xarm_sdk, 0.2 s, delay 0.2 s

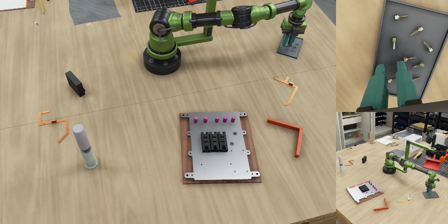R 45 587 29, -2 1 -100, 28 96 0, 17. Camera 1047 -240 1033, -59 15 -79, 24 97 0
arm.set_servo_cartesian([45.2, 587.1, 29.4, 179.9, -1.0, 163.9])
arm.set_gripper_position(158)

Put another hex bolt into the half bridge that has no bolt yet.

arm.set_servo_cartesian([46.3, 583.2, 29.3, 180.2, -0.6, 201.1])
arm.set_gripper_position(103)
